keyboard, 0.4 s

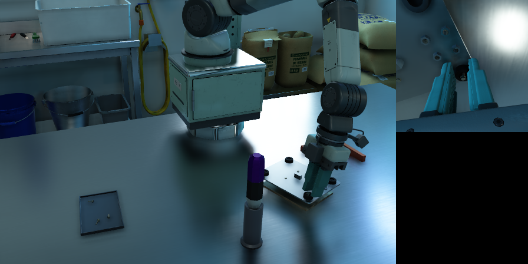R 270 548 800, -21 97 -11, 46 0 -89, 19. Camera 1364, 0 44 90, 100 1 0

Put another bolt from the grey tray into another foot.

> r8
